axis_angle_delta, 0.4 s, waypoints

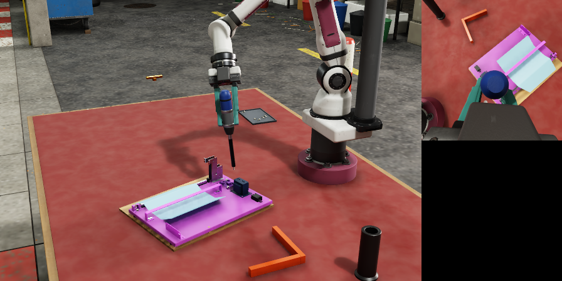R 317 16 971, 12 48 -87, 90 -43 -11, 29. Camera 795 1218 1456, -31 -87 -38, -94 34 -2

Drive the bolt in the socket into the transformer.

position: 0.7 2.4 -1.9; rotation: -0.19 -0.40 0.90 14.2; gripper: 0.0
